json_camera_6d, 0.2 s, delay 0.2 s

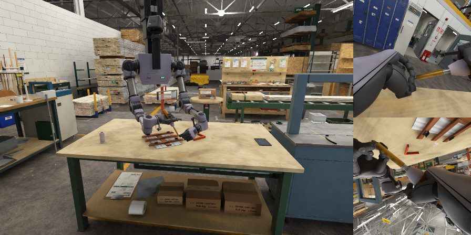R 8 -7 1413, 91 -42 0, 16 35 92, 0, tips 35 62 104, 21 37 69, 5 35 69, -11 31 64, -25 29 62. L 17 139 1380, -90 44 5, 1 -9 100, 0, tips 15 -42 108, 21 -51 109, 5 -44 64, -12 -42 57, -28 -40 52. Base. Camera 1384, 0 -97 -26
{"right": {"position": [0.008, -0.007, 1.413], "rotation": [0.390, 0.837, -0.385, 0.164, 0.348, 0.923], "gripper": 0.000, "thumb": [0.035, 0.062, 0.104], "index": [0.021, 0.037, 0.069], "middle": [0.005, 0.035, 0.069], "ring": [-0.011, 0.031, 0.064], "little": [-0.025, 0.029, 0.062]}, "left": {"position": [0.017, 0.139, 1.380], "rotation": [-0.442, -0.894, -0.075, 0.013, -0.090, 0.996], "gripper": 0.000, "thumb": [0.015, -0.042, 0.108], "index": [0.021, -0.051, 0.109], "middle": [0.005, -0.044, 0.064], "ring": [-0.012, -0.042, 0.057], "little": [-0.028, -0.040, 0.052]}, "base": [0.000, 0.000, 0.000]}

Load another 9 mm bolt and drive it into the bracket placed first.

{"right": {"position": [0.008, -0.007, 1.412], "rotation": [0.385, 0.839, -0.384, 0.160, 0.349, 0.923], "gripper": 0.000, "thumb": [0.034, 0.065, 0.102], "index": [0.021, 0.046, 0.057], "middle": [0.006, 0.045, 0.059], "ring": [-0.011, 0.042, 0.053], "little": [-0.027, 0.040, 0.046]}, "left": {"position": [0.014, 0.136, 1.379], "rotation": [-0.442, -0.895, -0.067, 0.013, -0.081, 0.997], "gripper": 0.000, "thumb": [0.016, -0.044, 0.107], "index": [0.021, -0.048, 0.107], "middle": [0.005, -0.044, 0.064], "ring": [-0.012, -0.042, 0.057], "little": [-0.028, -0.040, 0.052]}, "base": [0.000, 0.000, 0.000]}
